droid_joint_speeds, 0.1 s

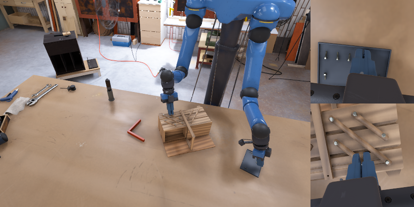R joints -11 29 94 16 -102 -33, 627 -45 151, 27 33 -90, 77 -64 0, 6. L joints 23 33 70 -17 -94 62, 585 497 43, 2 33 -95, 100 -5 0, 2. Torso joints 604. Base. Camera 1336 359 948, -60 -44 -67, -58 81 -1

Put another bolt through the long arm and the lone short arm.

[-0.01, -0.02, -0.01, 0.00, 0.03, 0.00, 1.00, 0.00, 0.00, 0.01, 0.00, 0.00, 0.00, 1.00, 0.000, 0.000, 0.000, 0.00]
